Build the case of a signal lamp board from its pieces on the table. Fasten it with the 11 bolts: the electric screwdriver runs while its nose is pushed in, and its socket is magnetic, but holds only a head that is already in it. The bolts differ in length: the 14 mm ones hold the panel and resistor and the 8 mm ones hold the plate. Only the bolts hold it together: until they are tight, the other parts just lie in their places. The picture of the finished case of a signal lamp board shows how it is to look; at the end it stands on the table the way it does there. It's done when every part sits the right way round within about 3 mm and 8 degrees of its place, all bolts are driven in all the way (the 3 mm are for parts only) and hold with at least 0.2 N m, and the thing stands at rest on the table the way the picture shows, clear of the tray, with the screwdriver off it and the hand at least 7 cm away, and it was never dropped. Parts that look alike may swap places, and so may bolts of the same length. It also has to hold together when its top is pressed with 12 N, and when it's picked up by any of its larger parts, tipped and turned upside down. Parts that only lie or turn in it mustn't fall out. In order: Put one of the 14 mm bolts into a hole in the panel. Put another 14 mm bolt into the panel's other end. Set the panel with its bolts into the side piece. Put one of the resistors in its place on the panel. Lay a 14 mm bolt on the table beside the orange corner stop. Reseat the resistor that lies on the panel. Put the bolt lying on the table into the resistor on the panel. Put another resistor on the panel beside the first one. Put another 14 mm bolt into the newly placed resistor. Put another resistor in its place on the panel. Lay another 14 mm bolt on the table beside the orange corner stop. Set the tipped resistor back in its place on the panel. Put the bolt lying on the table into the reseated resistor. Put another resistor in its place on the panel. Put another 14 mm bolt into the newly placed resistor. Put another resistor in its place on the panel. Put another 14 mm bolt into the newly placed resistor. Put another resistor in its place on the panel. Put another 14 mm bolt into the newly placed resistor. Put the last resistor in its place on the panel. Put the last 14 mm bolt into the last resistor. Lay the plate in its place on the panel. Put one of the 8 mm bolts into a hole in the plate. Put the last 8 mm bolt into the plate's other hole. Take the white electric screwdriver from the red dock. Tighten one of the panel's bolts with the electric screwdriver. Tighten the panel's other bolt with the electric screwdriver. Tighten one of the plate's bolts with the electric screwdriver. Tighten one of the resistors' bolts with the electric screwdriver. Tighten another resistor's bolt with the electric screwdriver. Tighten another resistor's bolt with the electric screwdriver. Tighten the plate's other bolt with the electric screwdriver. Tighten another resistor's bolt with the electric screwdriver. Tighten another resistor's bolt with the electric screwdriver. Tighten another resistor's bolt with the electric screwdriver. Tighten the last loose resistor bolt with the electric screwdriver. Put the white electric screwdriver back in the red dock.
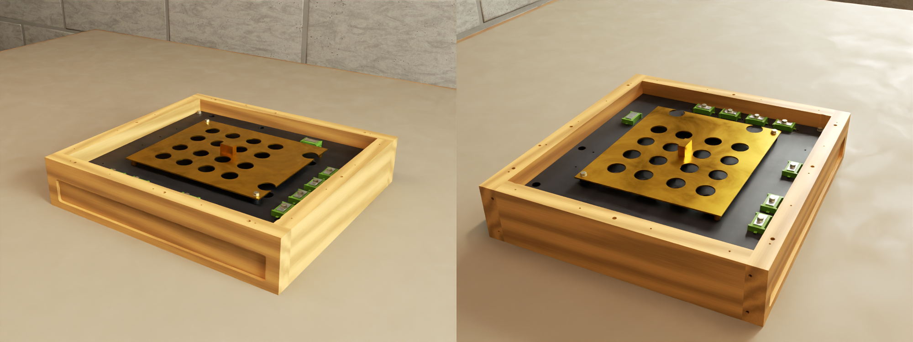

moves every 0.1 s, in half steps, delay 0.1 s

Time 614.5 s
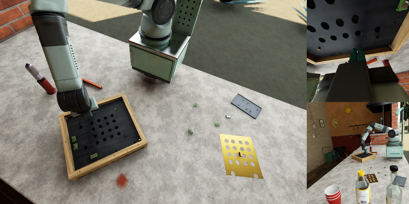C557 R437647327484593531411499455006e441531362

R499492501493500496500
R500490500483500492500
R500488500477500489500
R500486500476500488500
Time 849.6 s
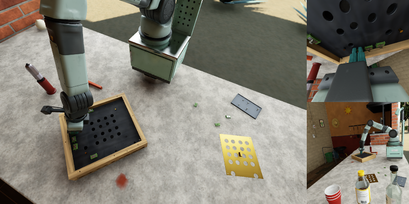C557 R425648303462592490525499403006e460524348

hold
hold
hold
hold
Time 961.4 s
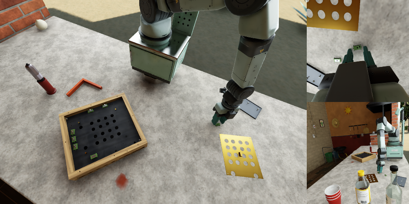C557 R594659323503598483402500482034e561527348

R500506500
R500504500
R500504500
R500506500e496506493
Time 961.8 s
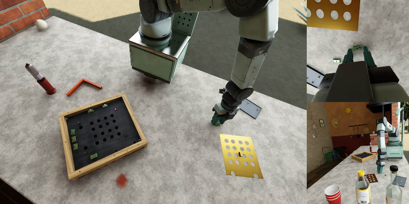C557 R594660323503598483402500482034e562528348

R500506500
R500504500
R501506501
R500500500
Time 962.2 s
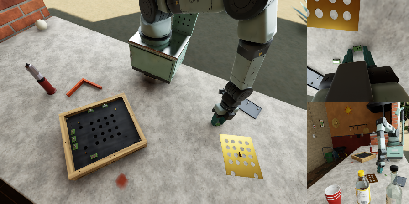C557 R594661323503598483402500482034e562529347

hold
hold
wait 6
R500500500500500500496
hold
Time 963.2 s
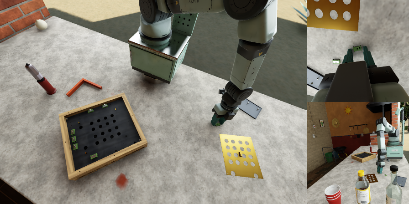C557 R594661323503598483402500482034e561529347

hold
R500500500500500500496
hold
R500500500500500500496
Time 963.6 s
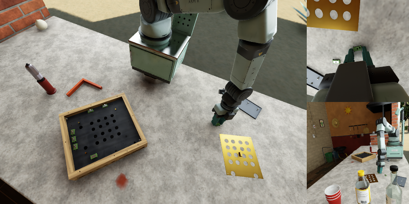C557 R594661323503598483402500482028e561529347

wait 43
R500488500
R497472500
R483456500500498503500
R463444501500498508500
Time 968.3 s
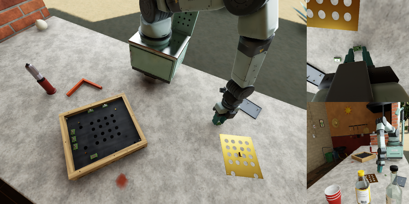C557 R593657323503598483402500482028e560526347

R435448501500500517500
R410456502499498524500
R398466505500498528500
R391470506503498531500
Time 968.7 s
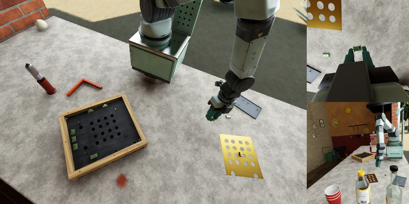C557 R578646323490598482403486481028e552516348

R388476506508498530500e460482492
R387478508510500532500
R388482512513500532500
R390484513518500531500
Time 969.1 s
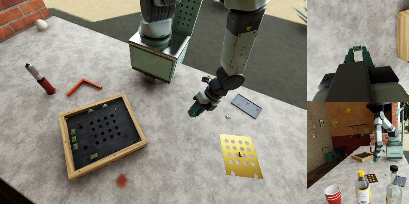C557 R554641325468594488409466478028e544511348

R390484513520500528500
R390484513523500528500
R391486515526502528500
R390488513530502526500e451518470
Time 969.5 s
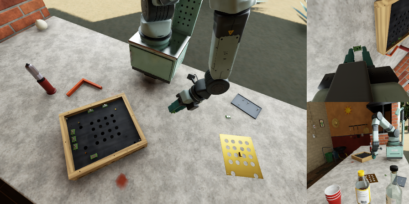C557 R529637328449586502418451471028e536511345

R390490513533504523500
R393492513536504521500
R394494512538506518500
R394494512541508515500
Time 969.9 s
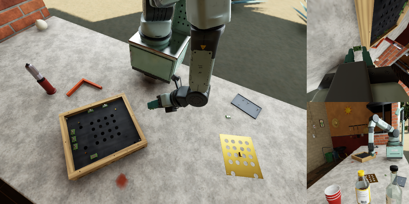C557 R505635331436572525425447460028e525515338

R397496512543508511500
R394496512544510506500
R398496510542512502500
R396496510544512501500e422552477
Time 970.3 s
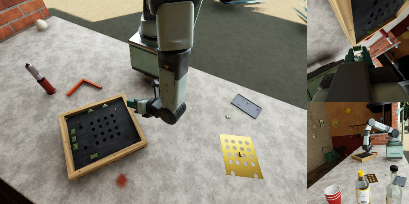C557 R482634333434556551425457449028e512524331

R401500510544512498500
R397502509544516495500
R401504507541516492500
R403508506539516488500
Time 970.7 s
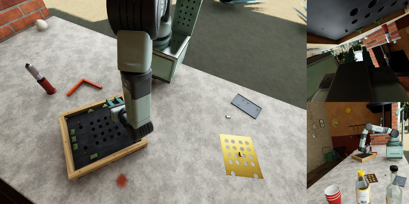C557 R459634335443537573418477448028e495537327

R414512506534516488500
R428514505528514491500
R448516505521508493500
R470516505511504494500
